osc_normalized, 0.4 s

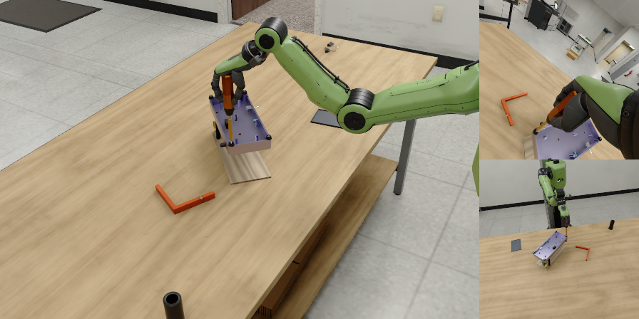R 716 -239 298, 7 0 -100, 97 -22 6, 21, tips 15 29 124, 24 64 125, 6 67 125, -10 43 56. Base. Camera 384 894 937, 21 -79 -58, -97 -24 -4

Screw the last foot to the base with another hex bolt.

[0.000, 0.006, -0.017, 0.000, 0.000, 0.000, 0.88, 0.000, 0.000, 0.000, 0.000, 0.000, 0.000, 0.000, 0.000, 0.000, 0.000, 0.000, 0.000, 0.000, 0.000, 0.000]
